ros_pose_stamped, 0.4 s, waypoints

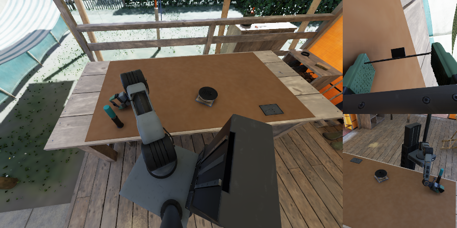R 564 -255 58, 76 54 -36, 40 5 91, 85. Base. Head -68 56. Camera -33 101 736, 21 -52 -83, -93 -38 0
pose: {position: {x: 0.5645, y: -0.2555, z: 0.0578}, orientation: {x: 0.446, y: 0.695, z: 0.525, w: 0.208}}
gripper: {position: 0.0849}
base: {forward: 0.0000, left: 0.0000, turn_left: 0.000}
head: {pan: -1.183, tilt: 0.977}

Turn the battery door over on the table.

pose: {position: {x: 0.5663, y: -0.2566, z: 0.0572}, orientation: {x: 0.598, y: 0.565, z: 0.545, w: 0.162}}
gripper: {position: 0.0822}
